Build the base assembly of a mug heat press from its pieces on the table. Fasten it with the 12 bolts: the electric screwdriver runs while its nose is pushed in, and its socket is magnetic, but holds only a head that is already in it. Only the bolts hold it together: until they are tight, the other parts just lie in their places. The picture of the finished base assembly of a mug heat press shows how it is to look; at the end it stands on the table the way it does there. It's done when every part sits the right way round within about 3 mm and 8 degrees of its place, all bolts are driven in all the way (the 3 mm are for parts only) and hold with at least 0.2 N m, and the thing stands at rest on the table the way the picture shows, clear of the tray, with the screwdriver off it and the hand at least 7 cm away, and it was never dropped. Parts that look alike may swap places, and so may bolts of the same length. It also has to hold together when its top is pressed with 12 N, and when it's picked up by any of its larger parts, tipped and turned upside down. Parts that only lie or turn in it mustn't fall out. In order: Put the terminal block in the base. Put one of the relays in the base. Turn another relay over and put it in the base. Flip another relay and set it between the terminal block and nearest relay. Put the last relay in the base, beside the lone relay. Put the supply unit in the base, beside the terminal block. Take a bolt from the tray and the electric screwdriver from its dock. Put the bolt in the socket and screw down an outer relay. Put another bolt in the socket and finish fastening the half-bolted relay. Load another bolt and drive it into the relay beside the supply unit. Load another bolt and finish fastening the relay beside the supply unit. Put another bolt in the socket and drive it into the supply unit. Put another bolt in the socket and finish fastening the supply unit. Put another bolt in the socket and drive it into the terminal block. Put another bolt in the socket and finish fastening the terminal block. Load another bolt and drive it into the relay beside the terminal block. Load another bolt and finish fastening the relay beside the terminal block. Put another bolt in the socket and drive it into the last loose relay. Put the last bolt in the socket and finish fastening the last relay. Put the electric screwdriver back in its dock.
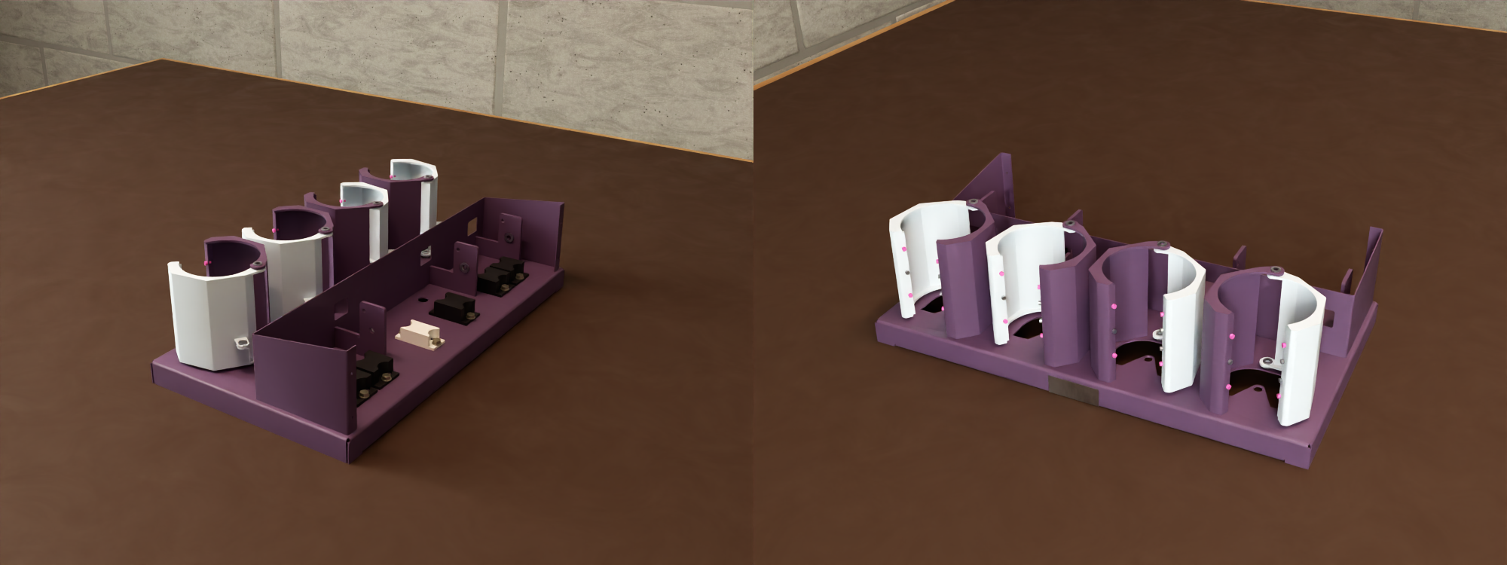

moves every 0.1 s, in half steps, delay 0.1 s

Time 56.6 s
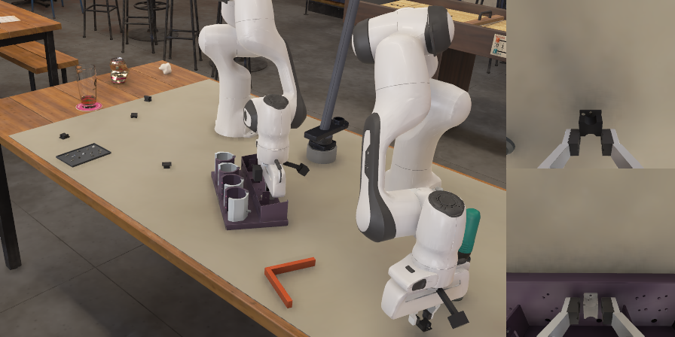C527 R524712630500600500519500402023e501575702 L600710497500600500410500457023e589580581

R501468502 L490468518500504500500
R506450501 L476458545502510499500
R506436501502500499517 L465454569502514499500
R501428506 L459454582503516501500
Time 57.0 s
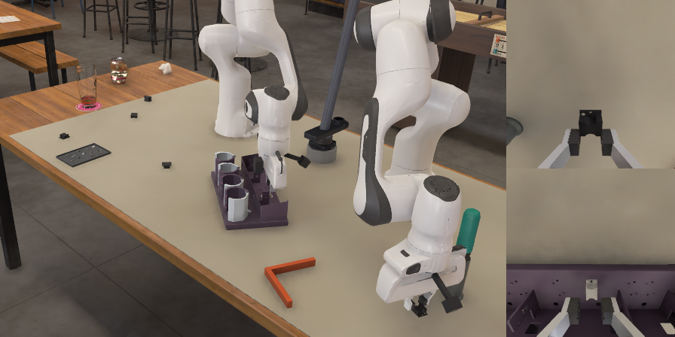C527 R524704630500600499519500402023e501571706 L596703504500600500408500462023e590574587

R478436518 L457454586504518500500
R448454537500500500500 L453454583504522500500
R418474550 L448458579506526501500
R410484556 L444464577506528501500
